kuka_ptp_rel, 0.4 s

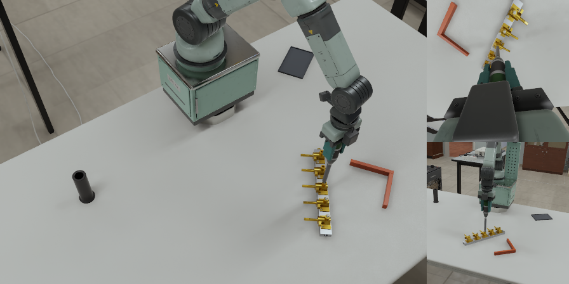R joints -13 38 -1 100 1 42 11, 490 73 207, 0 0 -100, 0 -100 0, 31. Camera 962 -648 1276, -50 35 -79, 57 82 0

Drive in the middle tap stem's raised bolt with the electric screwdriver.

PTP_REL {A1 0.04, A2 0.81, A3 0.02, A4 0.16, A5 0.02, A6 -0.95, A7 -0.04}
GRIP(22.0)
